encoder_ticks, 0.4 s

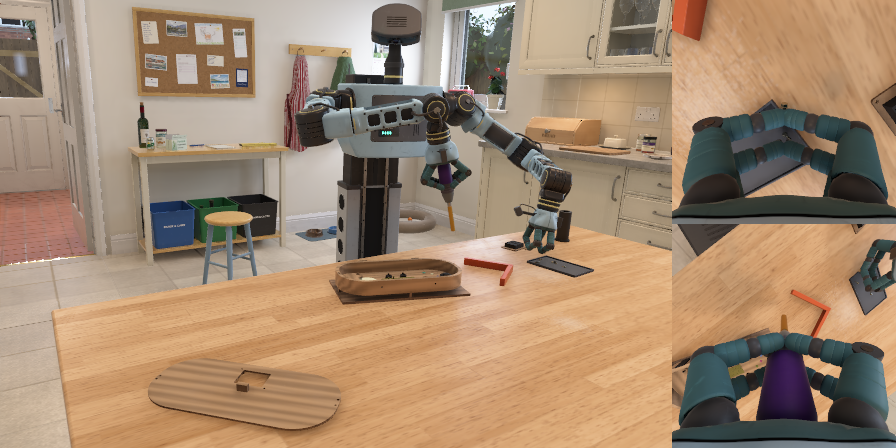R joints 79 29 -75 100 89 -87 1, 450 -15 981, -3 27 -96, 37 90 23, 0, tips 19 -7 108, 19 9 107, -19 16 108, -19 -14 108. L joints 26 55 -40 96 69 -79 3, 455 286 781, 2 -23 -97, -93 36 -11, 0, tips 19 5 108, 19 -4 108, -19 -6 108, -19 6 108. Torso joints 690. Base. Camera 1630 -737 1228, -91 32 -25, 33 94 2
2950,2373,1195,3182,3065,1053,2060,0,19,-7,108,19,9,107,-19,16,108,-19,-14,108,2348,2670,1598,3135,2838,1151,2081,0,19,5,108,19,-4,108,-19,-6,108,-19,6,108,690,0,0,2048

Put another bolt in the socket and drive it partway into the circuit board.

2790,2420,1232,3272,3066,1262,1880,0,19,2,99,19,-5,95,-19,-1,95,-19,1,96,2171,2747,1691,3241,2984,1302,2200,0,19,3,106,19,-2,106,-19,-2,106,-19,2,106,691,0,0,2048
